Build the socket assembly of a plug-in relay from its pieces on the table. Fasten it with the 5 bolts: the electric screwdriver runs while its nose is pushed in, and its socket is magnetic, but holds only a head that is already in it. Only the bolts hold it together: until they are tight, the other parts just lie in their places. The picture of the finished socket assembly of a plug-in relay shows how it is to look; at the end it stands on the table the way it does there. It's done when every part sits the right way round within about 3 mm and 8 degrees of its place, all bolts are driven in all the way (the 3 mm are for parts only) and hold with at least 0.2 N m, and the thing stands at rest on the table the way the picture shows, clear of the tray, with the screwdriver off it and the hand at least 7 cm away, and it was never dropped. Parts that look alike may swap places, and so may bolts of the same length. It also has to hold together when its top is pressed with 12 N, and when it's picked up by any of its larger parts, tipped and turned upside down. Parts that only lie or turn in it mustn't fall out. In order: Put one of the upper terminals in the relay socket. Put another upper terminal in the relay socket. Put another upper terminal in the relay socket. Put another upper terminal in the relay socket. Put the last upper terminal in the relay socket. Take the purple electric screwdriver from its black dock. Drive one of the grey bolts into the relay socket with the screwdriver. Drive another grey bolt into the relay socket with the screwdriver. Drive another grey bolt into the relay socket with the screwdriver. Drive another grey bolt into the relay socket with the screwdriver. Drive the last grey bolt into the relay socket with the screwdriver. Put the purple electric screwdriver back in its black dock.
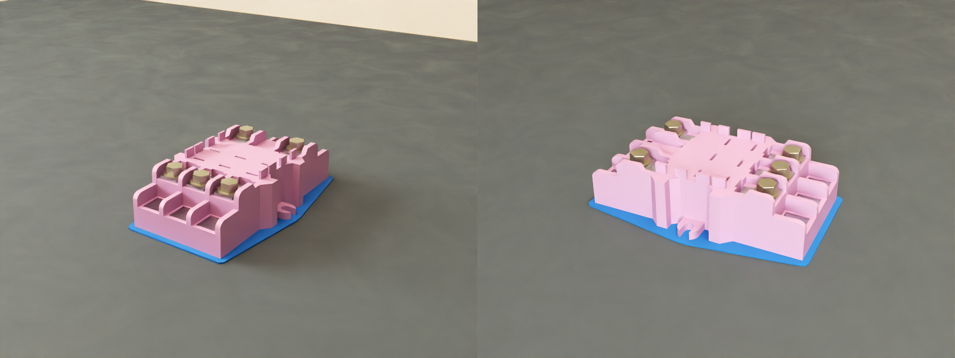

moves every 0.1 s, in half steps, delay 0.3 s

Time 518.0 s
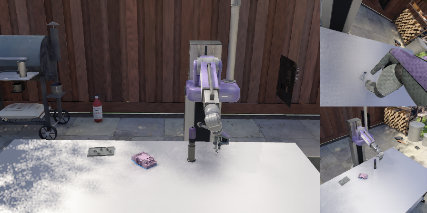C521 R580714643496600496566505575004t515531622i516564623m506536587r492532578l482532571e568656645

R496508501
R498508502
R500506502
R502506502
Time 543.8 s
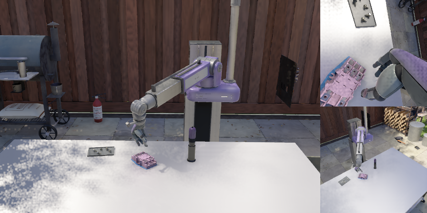C521 R475704637540590482448539576063t515505625i518592622m504574621r488555615l478547596e488644647

hold
Rl500504498
hold
R502498502
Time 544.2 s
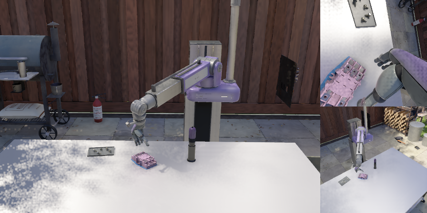C521 R475704637540590482448539576093t515490622i521603619m504604623r487602621l472598601e488644647

R510496501503504496500
R520494501507512491500
R538492499508522483500
R557490500510532475500
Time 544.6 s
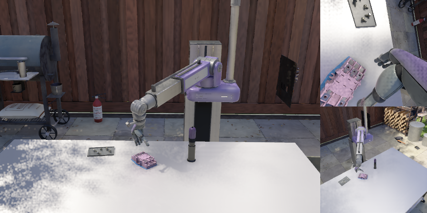C521 R475704637540590482448539576093t515490622i521603619m504605623r488605619l472601599e488644647

R573486500504540468500
R583486502499546467500
R584486504493550465500
R582488507489552462500
